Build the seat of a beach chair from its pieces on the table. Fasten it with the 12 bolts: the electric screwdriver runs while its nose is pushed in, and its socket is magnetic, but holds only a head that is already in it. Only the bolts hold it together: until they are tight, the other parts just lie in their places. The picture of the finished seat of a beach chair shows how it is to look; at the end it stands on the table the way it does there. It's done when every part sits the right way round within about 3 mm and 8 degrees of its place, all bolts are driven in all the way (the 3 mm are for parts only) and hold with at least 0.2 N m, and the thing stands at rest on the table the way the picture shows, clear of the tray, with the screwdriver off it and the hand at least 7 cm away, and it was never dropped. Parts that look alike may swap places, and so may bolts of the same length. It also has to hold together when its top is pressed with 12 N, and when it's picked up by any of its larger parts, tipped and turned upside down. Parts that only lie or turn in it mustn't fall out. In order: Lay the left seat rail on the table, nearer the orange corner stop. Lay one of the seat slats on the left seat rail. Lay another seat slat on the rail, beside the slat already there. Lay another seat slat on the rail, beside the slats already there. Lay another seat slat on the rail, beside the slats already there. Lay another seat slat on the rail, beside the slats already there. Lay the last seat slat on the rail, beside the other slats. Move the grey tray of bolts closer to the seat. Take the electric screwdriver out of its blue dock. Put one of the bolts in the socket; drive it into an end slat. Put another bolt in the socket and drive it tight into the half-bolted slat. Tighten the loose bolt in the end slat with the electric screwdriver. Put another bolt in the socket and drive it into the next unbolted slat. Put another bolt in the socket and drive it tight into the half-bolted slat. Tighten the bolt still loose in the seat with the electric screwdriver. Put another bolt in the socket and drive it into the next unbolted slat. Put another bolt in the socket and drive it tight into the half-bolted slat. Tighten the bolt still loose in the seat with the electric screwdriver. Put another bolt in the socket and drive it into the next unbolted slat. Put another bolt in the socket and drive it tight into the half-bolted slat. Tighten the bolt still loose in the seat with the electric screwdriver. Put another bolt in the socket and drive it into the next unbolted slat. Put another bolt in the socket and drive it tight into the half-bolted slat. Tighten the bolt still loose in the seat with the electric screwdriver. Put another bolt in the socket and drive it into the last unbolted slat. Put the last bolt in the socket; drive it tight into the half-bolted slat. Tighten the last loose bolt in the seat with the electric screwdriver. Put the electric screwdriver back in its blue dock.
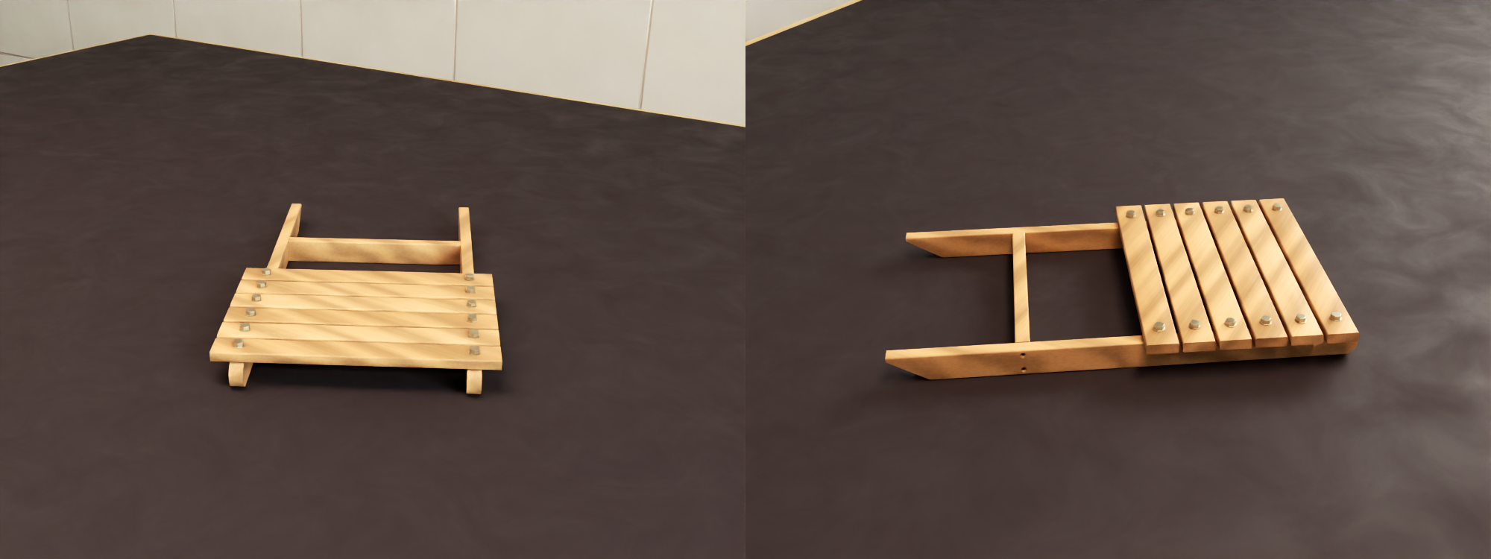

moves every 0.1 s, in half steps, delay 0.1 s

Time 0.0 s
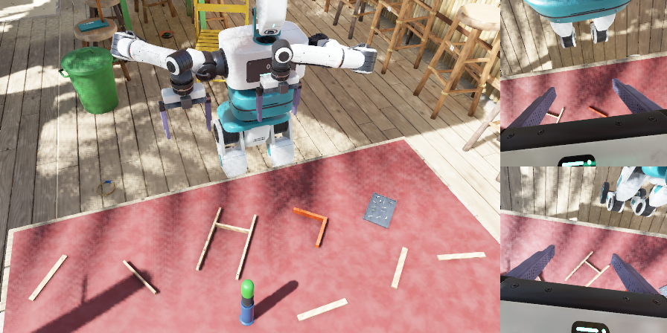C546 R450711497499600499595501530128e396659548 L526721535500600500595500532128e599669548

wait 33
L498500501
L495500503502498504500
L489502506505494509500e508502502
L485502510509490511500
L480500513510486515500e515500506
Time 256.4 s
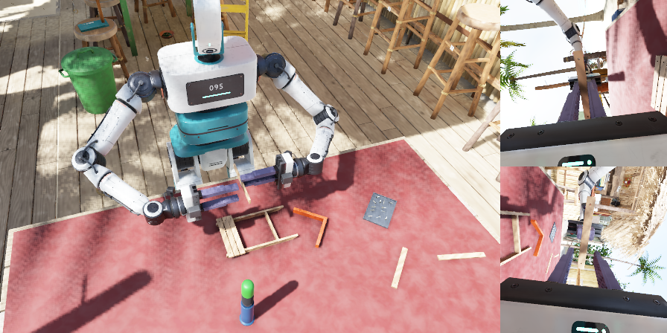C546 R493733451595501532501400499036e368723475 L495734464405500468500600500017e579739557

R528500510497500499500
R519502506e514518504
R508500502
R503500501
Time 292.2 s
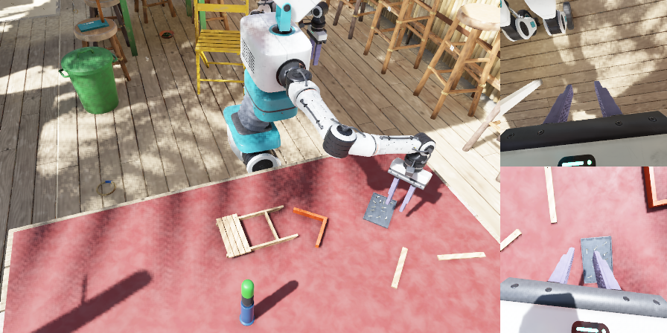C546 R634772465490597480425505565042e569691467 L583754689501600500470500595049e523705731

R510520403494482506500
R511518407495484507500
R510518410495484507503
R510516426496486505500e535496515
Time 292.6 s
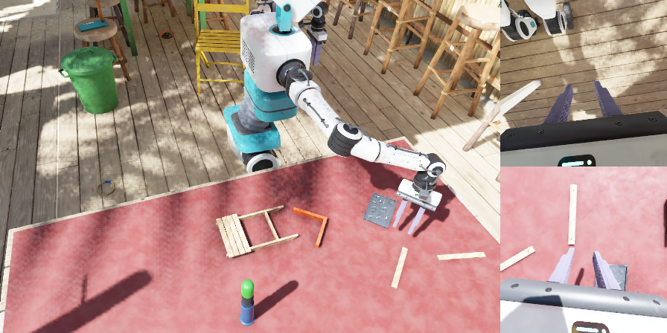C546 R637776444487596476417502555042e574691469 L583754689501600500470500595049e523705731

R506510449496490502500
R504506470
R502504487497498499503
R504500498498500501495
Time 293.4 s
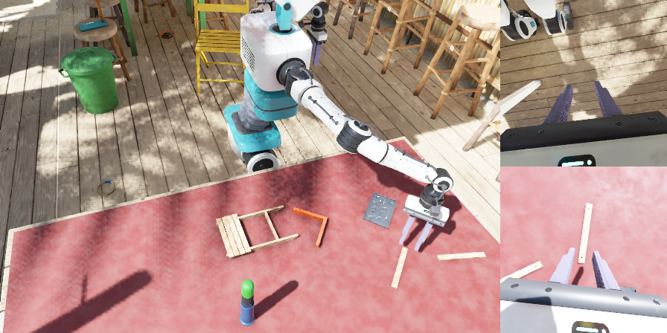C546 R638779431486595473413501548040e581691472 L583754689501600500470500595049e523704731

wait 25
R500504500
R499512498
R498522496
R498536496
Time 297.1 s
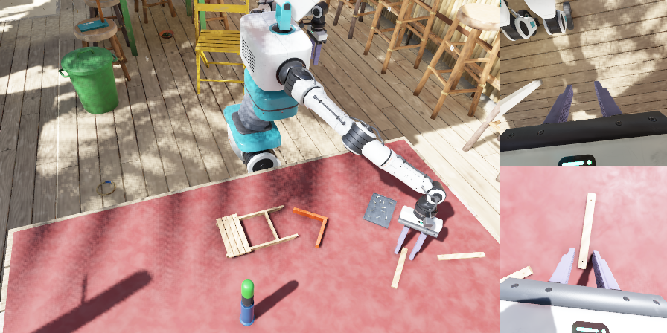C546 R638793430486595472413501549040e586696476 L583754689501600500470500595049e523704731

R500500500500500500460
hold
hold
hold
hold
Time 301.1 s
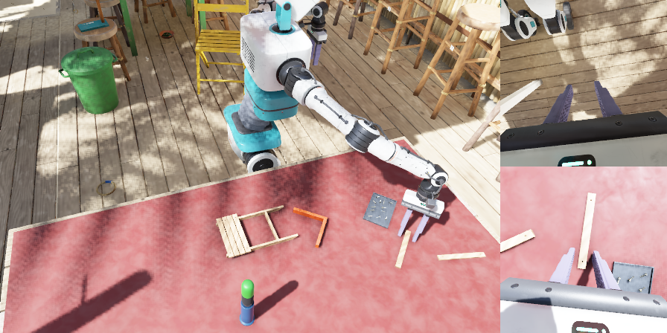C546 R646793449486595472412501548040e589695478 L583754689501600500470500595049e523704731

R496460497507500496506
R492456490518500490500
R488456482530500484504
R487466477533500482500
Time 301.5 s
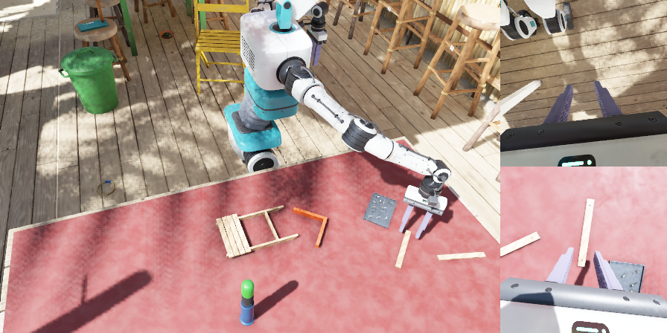C546 R646784448490597479412502548046e584692474 L583754689501600500470500595049e523703731

R490478482528500485500
R497490490518500490500
R497496495
R499500498
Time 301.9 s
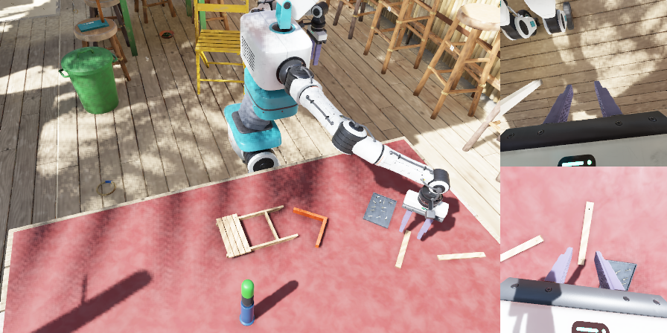C546 R643779444501600499413501549050e577690470 L583754689501600500470500595049e523703731

hold
hold
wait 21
R500500500500500500495
R501508502
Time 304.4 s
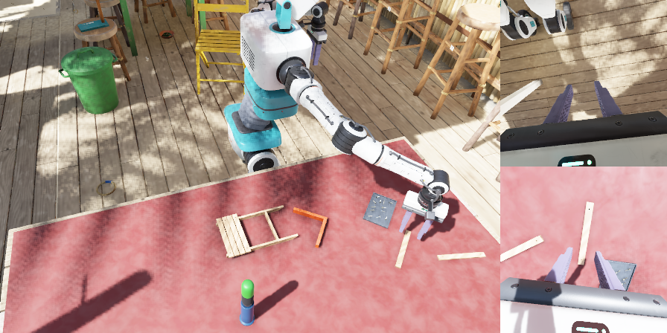C546 R643779444501600499413501549050e577690470 L583754689501600500470500595049e523703731

R501520502500500500486
R502536504
R503550505500500500484
R505552504
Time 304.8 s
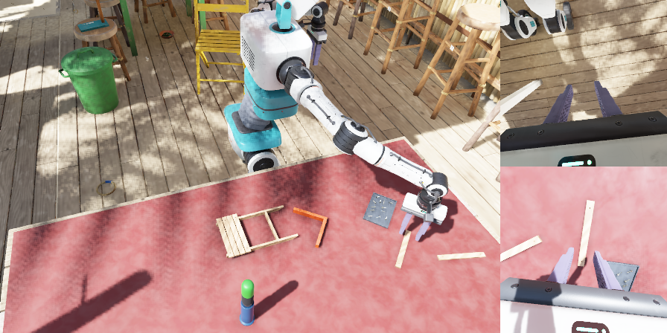C546 R643783444501600499413501549036e578691471 L583754689501600500470500595049e523703731

R504542503
R501528502
R500516500
R500508500
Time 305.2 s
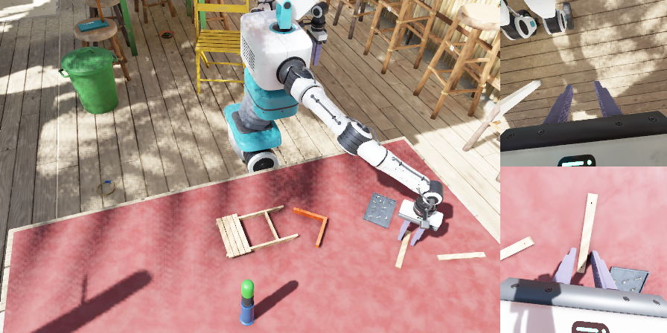C546 R644793445501600499413501549034e582694473 L583754689501600500470500595049e523703731

R500502500
hold
hold
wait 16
R500498500503500501500
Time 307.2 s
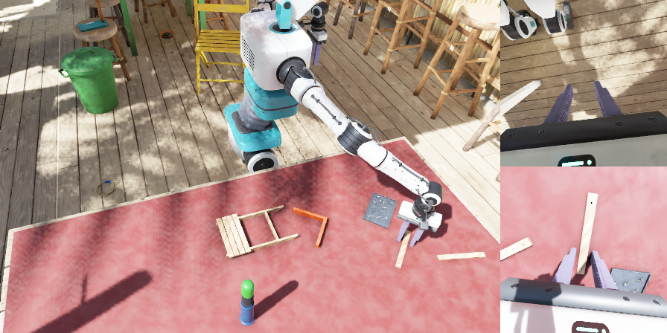C546 R644794445501600499413501549034e582694474 L583754689501600500470500595049e523703731

hold
hold
hold
hold
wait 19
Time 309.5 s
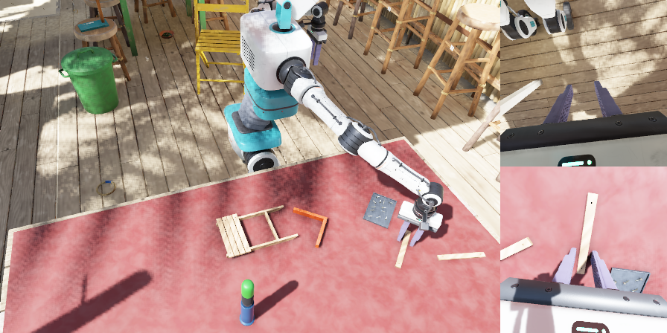C546 R644793445500600500413500549034e583695474 L583754689501600500470500595049e523703731

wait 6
R500500500500498500466
hold
hold
hold
hold
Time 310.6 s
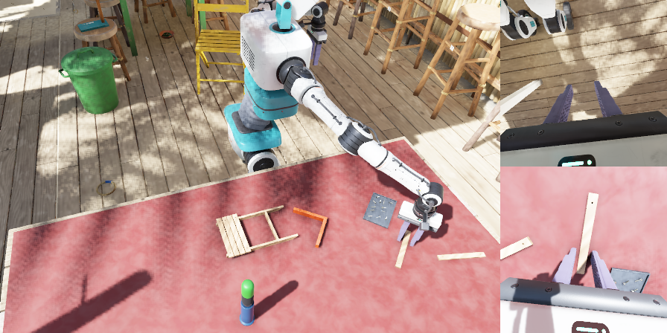C546 R644793445500600500412500548034e583695474 L583754689501600500470500595049e523703731

hold
R500496500
R500486500
R501474502
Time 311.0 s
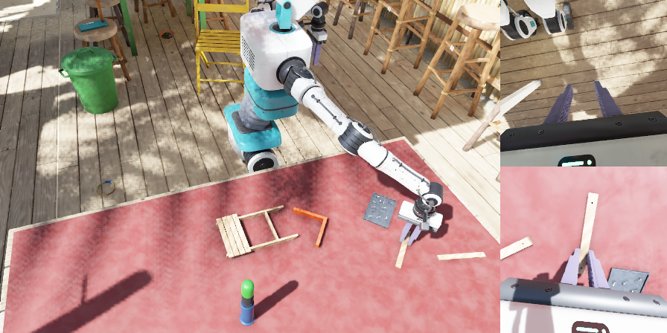C546 R644793445500600500412500548017e583695474 L583754689501600500470500595049e523703731

R500460504500502500500
R497452515500504500500
R494454535500508500500
R492462557500510500500
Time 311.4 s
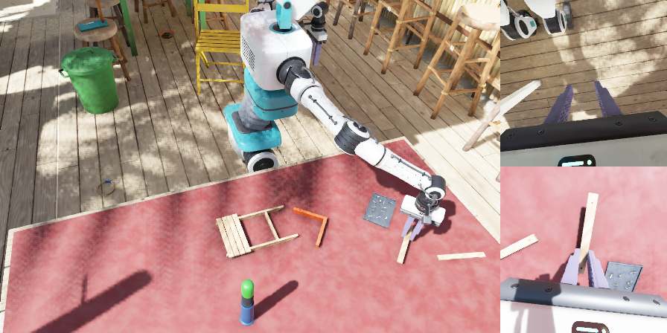C546 R644785447501600500413500549017e578691471 L583754689501600500470500595049e523703731

R489470575500514500500
R486476586501518502500
R484478591501518502500
R485478593503518501500
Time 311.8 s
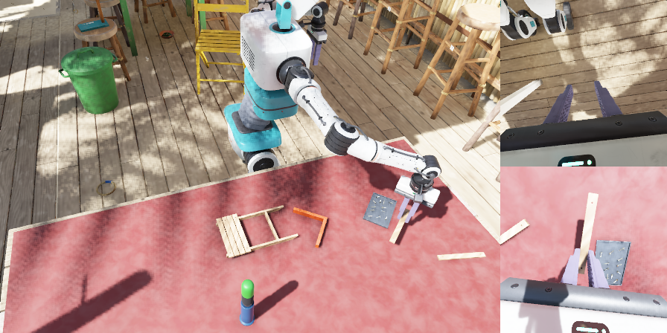C546 R641778462501600499419501558017e569689467 L583754689501600500470500595049e523703731

R485476593503518501500
R485476593501520502500
R484478591501520502500
R484480591503518501500
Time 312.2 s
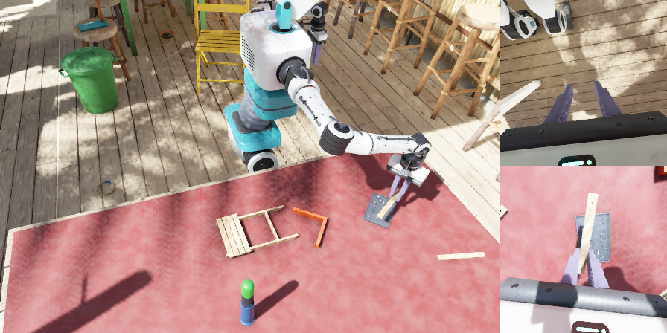C546 R638772482501600499428502569017e566688466 L583754689501600500470500595049e523703731

R485478593503518501500
R486478595501518502500
R485480593501518502500
R487480592501518502500
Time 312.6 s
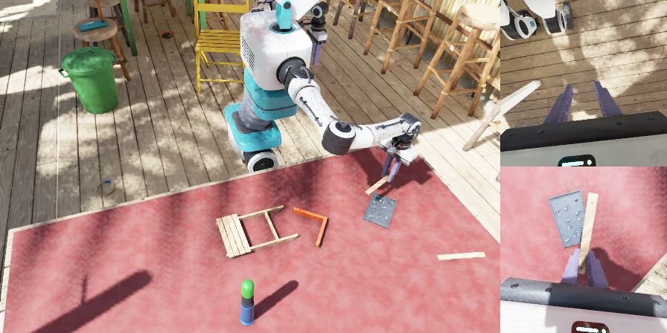C546 R634767503501600499438501579017e568688467 L583754689501600500470500595049e523703731

R484478591501518502500
R485478593502520499500
R487478592502520499500e548496521
R487478592501518502500
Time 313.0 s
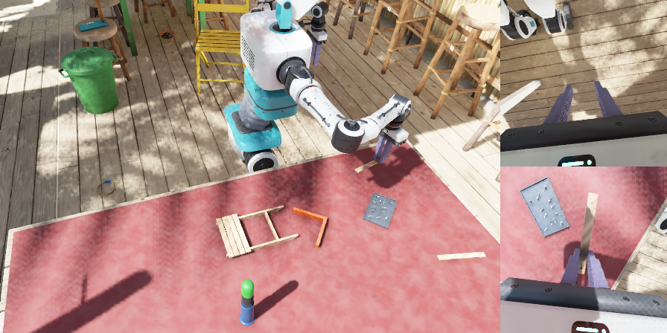C546 R630763523501600499450501587017e576689470 L583754689501600500470500595049e523703731

R484478591501518502500e559492532
R483480589500518500500 Le500508500
R486480586500518500500e559490541
R487484576501514502500 Le503506501
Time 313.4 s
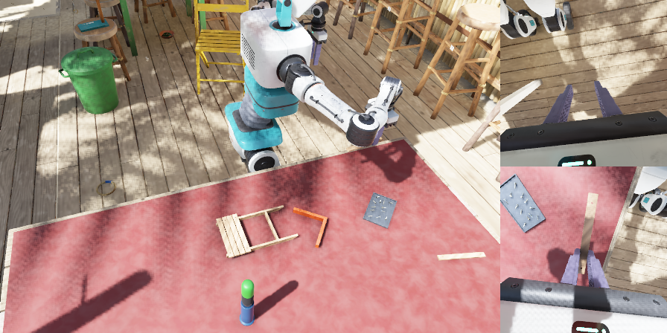C546 R627758543501600499463502593017e589688477 L583754689501600500470500595049e522702731

R491488555503510501500e537486530
R492496532503508501500 Le503508501
R499494514502504499500e508490507
Le503506501
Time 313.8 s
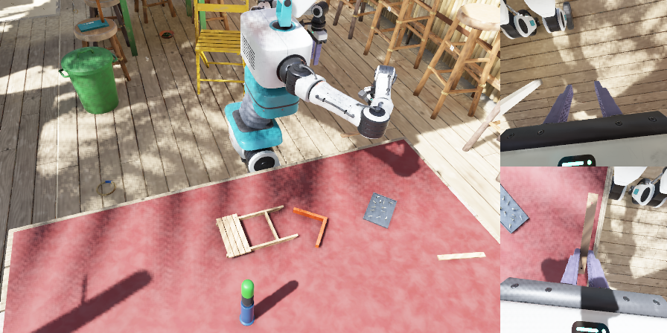C546 R624755556501600499471501596017e598687484 L583754689501600500470500595049e523702731

Re500494500
Le500506500
hold
hold
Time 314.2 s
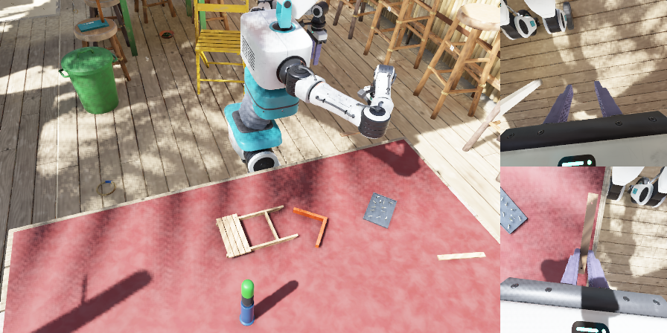C546 R624755556500600499472501596017e598686485 L583753689501600500470500595049e523702731

hold
hold
B495500500
B485500500
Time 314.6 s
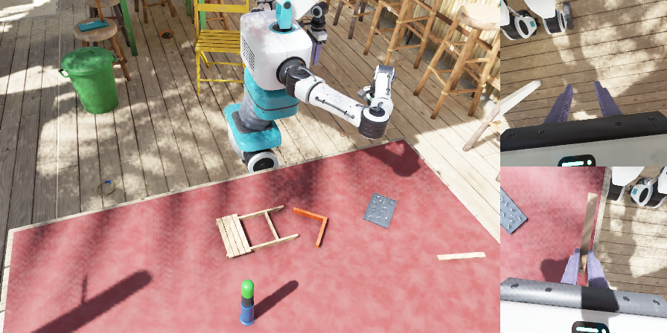C546 R624755556500600499472501596017e598687485 L583754689501600500470500595049e523703731

B472500500
B460500500
B450500500
B443500500
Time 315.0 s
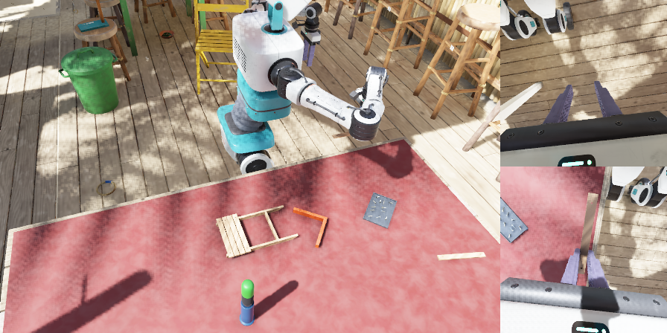C546 R614755553500600499472501596017e587687481 L573754685501600500470500595049e512703728

B439500500
B438500500
B441500499
B446500499
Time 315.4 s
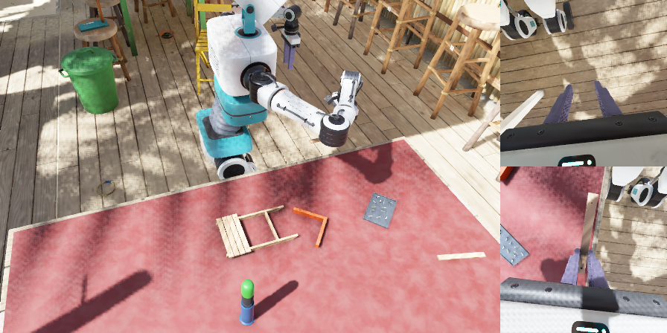C546 R588755545500600499472501596017e562687474 L547754678501600500470500595049e487703720

B454500500
B463500500
B475500500
B488500500
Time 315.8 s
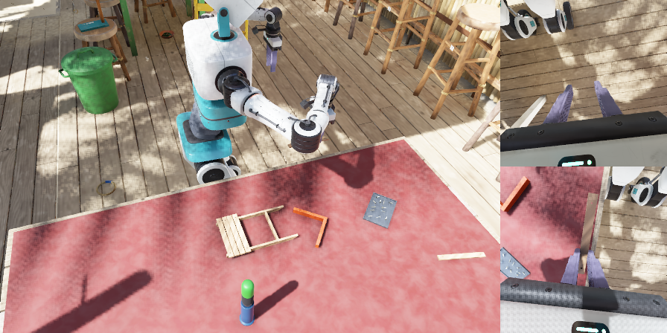C546 R568755538501600499472501596017e542687467 L527753671501600500470500595049e467703714

L504502500 B498500496
R501502493498502501500 L510502497500502500500 B502500487
R493502479500504500500 L518500488500506500500 B501500476
R485500469502508499500 L524498478500508500500 B500500465
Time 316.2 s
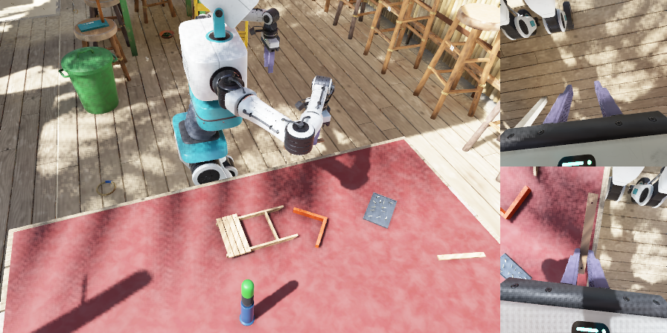C546 R565755535500600499474501597017e537687465 L527754669501600500472500596049e467703713

R483500466500510500500 L526498472500508500500 B499500454
R482500467499510503500 L526500472501510502500 B499500445
R482500471501508502500 L524502473500510500500 B499500437
R482500476500506500500 L520500475500508500500 B500500432
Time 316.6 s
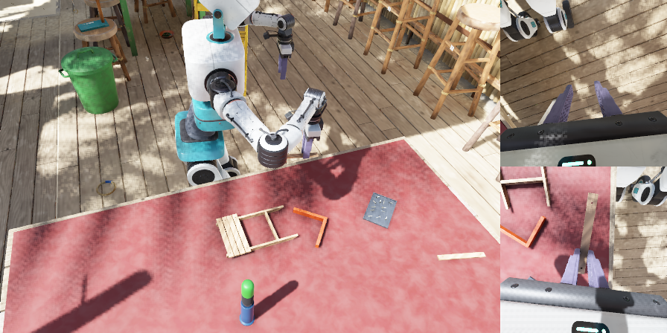C546 R554755514500600499494501600017e513687450 L543754653500600500492500600049e493706706

R484500479500506500500 L514498481500506500500 B500500427
R487500484498506501500 L510500485500504500500 B500500425
R488500491 L505500488 B500500424
L502500492499502498500 B500500425
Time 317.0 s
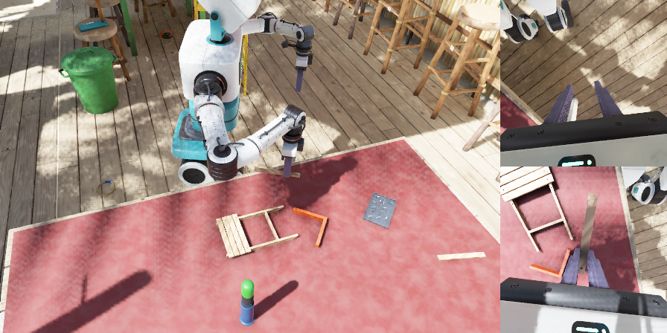C546 R533755490500600499521501598017e477687439 L561754627500600500519500598049e525707690

R500500500500500500500 B500500428
R504500503 L498500505 B500500432
R510500506500498500500 L496500514500496500500 B500500439
R516500509500496500500 L496500518500494500500 B500500447
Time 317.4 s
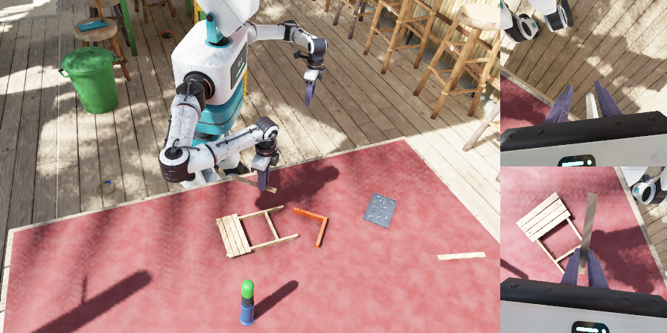C546 R512755475500600499542501591017e446687438 L569754602500600499541501591049e549707672

R523500513500494500500 L496500525500494500500 B500500456
R527500512500492500500 L496500530500494500500 B500500465
R530498513500492500500e537492496 L496500534500492500500 B500500477
R533500514500490500500 L497500536500490500500 B500500489
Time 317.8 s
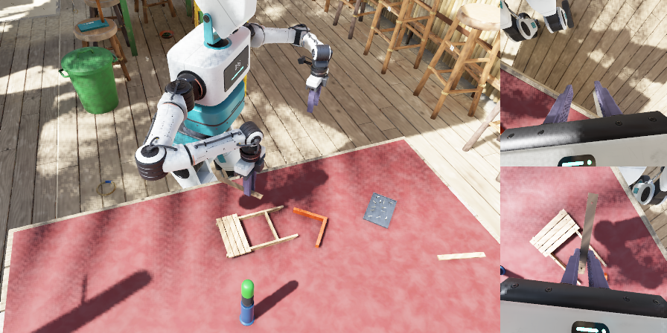C546 R502755470500600499551501586017e432687440 L571754591500600499550500587049e559706663

R535500515500490500500 L496500539500490500500
R533500514500492500500 L496502534500492500500
R521498509 L496500523500494500500
R509500504499498498500 L497500511
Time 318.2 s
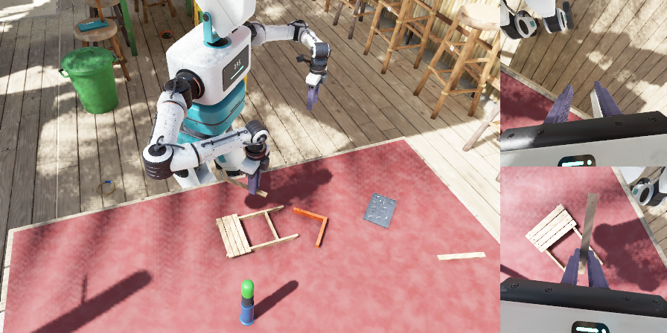C546 R507755473499600499547501589017e439687440 L570754596501600499545500589049e556703669

hold
hold
R500500500
hold
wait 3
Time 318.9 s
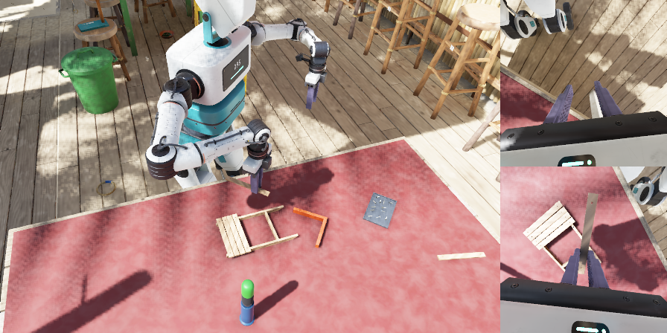C546 R508755473500600499546501589017e440687440 L570754598501600500544500590049e556703670

R501502497500502500500
R503512489499510503500
R505524477498520505500
R510542460496534509500
R514556447493548513500
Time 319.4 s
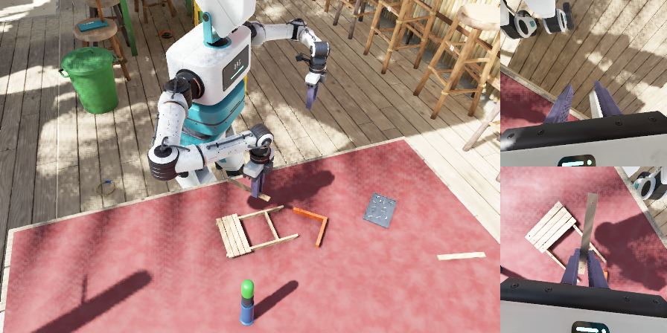C546 R509759469497600498556503583017e441687440 L570754598501600500544500590049e556703670

R516566438490554515500
R517568436487556514500
R518564438486554512500
R517556443485548510500
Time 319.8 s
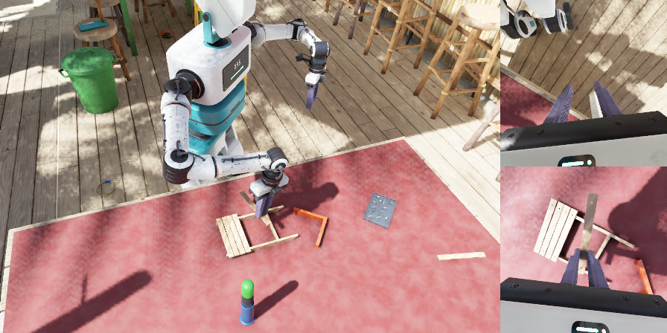C546 R513773456484599495583517553017e450692441 L570754598501600500544500590049e556703670

R511542457488536507500
R506526474491524505500e521504505
R504510486
hold
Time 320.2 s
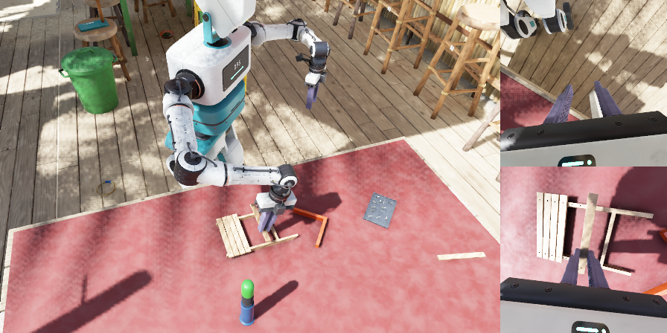C546 R515782447476597492592525530017e458696442 L570754598501600500544500590049e556703670

hold
R500500500
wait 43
R493502499
R482506496
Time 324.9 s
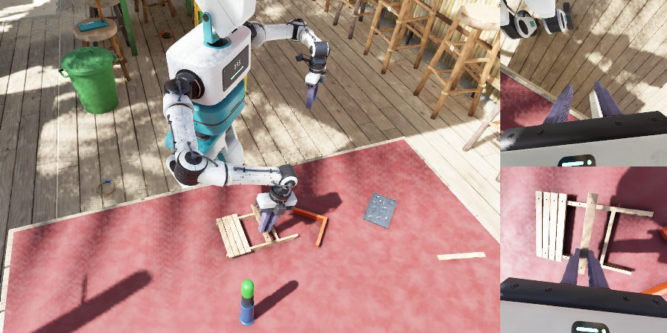C546 R515782447477597492592525530017e458695442 L570754598501600500544500590049e556703670

R466512489
R455518484501502497500
R455520484
R462520489
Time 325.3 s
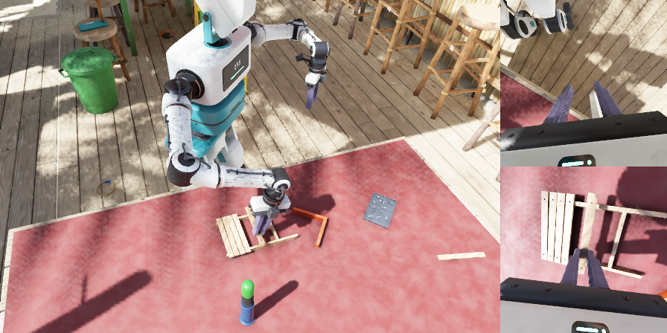C546 R509784445478597492593524529017e451696441 L570754598500600499544500590049e556703670

R476516493
R488512495
R495506498
hold
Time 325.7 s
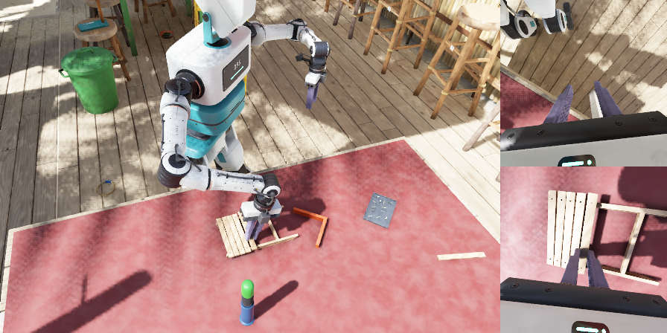C546 R503788443478597493593523529017e446696441 L570754598500600500544500590049e556703670

R500500500
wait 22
R500502500
R500504500500498500500
R500504500
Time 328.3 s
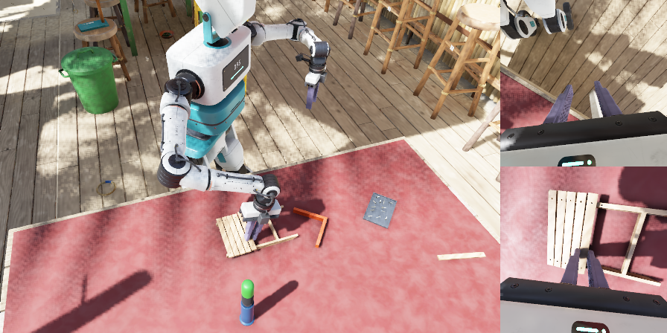C546 R503788443478597493593523529017e446696441 L570754598501600500544500590049e556703670

R500504500
R500504500500500500505
hold
R500502500500498500514
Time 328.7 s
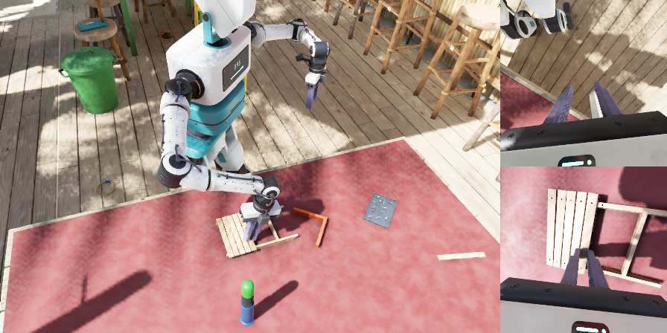C546 R503789443478597492592523530017e446697441 L570754598501600499544500590049e556703670

hold
R500502500500500500505
hold
hold
hold
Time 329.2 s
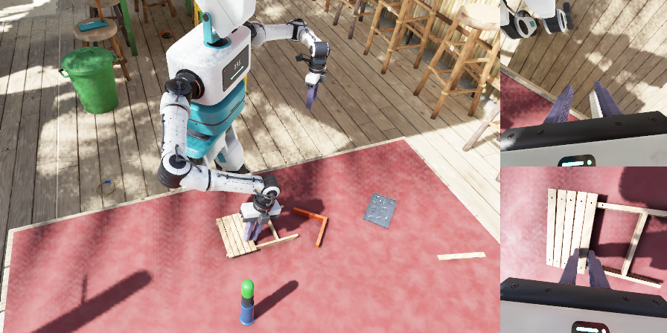C546 R503789443478597492592524530022e446697441 L570754598501600500544500590049e556703670

R500500500500500500505
hold
hold
hold
R500500500500500500503
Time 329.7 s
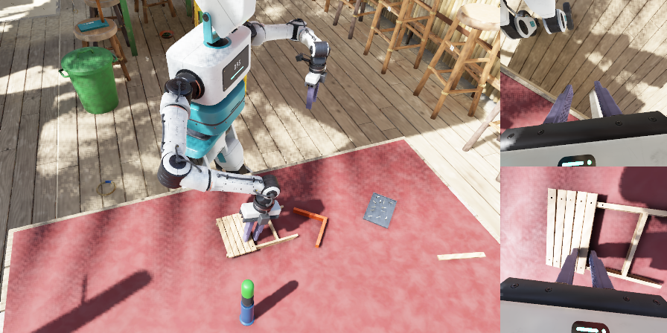C546 R503789443478597492592524530027e446697441 L570754598501600500544500590049e556703670

hold
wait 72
R501498502
R503490501
R505478502
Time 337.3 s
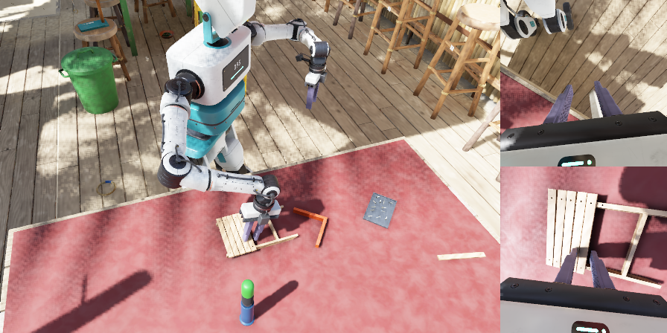C546 R503789443478597492592524530030e446697441 L570754598501600500544500590049e556703670

R506464503
R508452510502494499503
R510446522505484497500
R511444537509474495508
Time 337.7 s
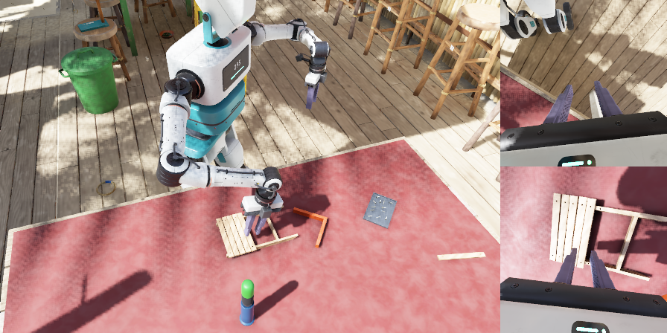C546 R504780445479597492591522534030e446695440 L570754598500600500544500590049e556703670

R511444553511462491500e487476498
R511446565512452489505
R511444569512448489500
R510444568511446487505
